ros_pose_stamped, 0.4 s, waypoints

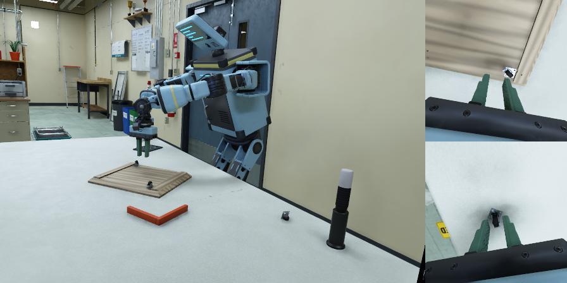R 395 -332 26, 1 0 -100, 100 8 1, 26. L 621 262 77, -1 0 -100, 59 -81 0, 26. Base. Camera 1089 1503 419, -54 -82 -20, -84 54 6
right_pose: {position: {x: 0.3949, y: -0.3323, z: 0.0264}, orientation: {x: 0.677, y: 0.736, z: 0.003, w: 0.001}}
right_gripper: {position: 0.0263}
left_pose: {position: {x: 0.6214, y: 0.2623, z: 0.0772}, orientation: {x: -0.952, y: -0.308, z: 0.003, w: 0.001}}
left_gripper: {position: 0.0263}
base: {forward: 0.0000, left: 0.0000, turn_left: 0.000}

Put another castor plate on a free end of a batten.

right_pose: {position: {x: 0.3948, y: -0.3313, z: 0.0172}, orientation: {x: 0.677, y: 0.736, z: 0.003, w: 0.002}}
left_pose: {position: {x: 0.6215, y: 0.2624, z: 0.0772}, orientation: {x: -0.952, y: -0.308, z: 0.003, w: 0.001}}
base: {forward: 0.0001, left: 0.0003, turn_left: 0.000}
